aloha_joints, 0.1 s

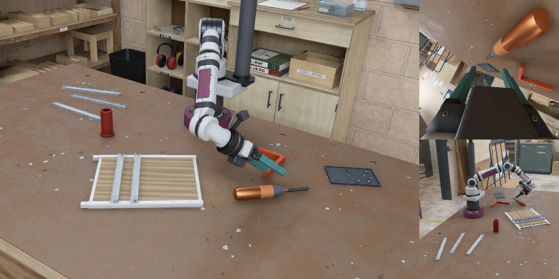R joints -30 62 72 25 92 -10, 292 381 88, -59 55 -59, -41 -84 -37, 60. Camera 1260 739 690, -77 -44 -46, -52 85 6
[-0.516, 1.087, 1.250, 0.436, 1.602, -0.168, 0.75]

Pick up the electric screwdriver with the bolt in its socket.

[-0.463, 1.142, 1.207, 0.439, 1.682, 0.011, 0.75]
